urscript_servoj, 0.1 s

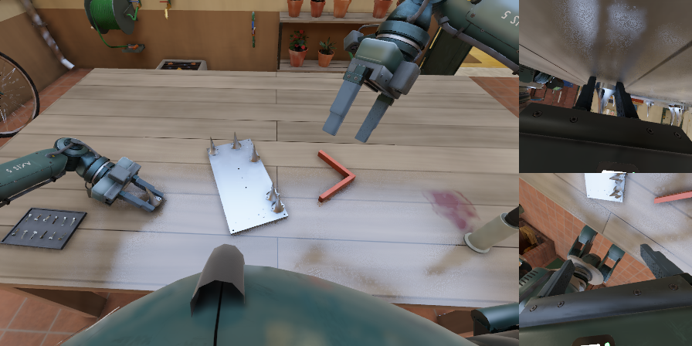R joints 88 55 -71 100 -55 102 25, 387 -197 261, -34 41 -84, 38 -76 -53, 110. L joints 66 45 -90 60 -42 82 71, 468 215 16, -32 -75 -58, 93 -37 -4, 32. Torso joints 332. Base. Camera 106 -10 497, 66 -8 -75, -13 -99 0
servoj([1.5314, 0.9572, -1.2339, 1.7473, -0.9598, 1.7778, 0.4414]) # right
rq_move(0) # right
servoj([1.1591, 0.7792, -1.5703, 1.0505, -0.7252, 1.4257, 1.2320]) # left
rq_move(181) # left
set_torso([0.332])
set_base([0.000, 0.000, 0.0000])

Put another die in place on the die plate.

servoj([1.5316, 0.9552, -1.2343, 1.7440, -0.9599, 1.7791, 0.4409]) # right
servoj([1.1570, 0.7755, -1.5735, 1.0473, -0.7315, 1.4205, 1.2319]) # left
rq_move(197) # left
set_base([0.000, 0.000, -0.0003])
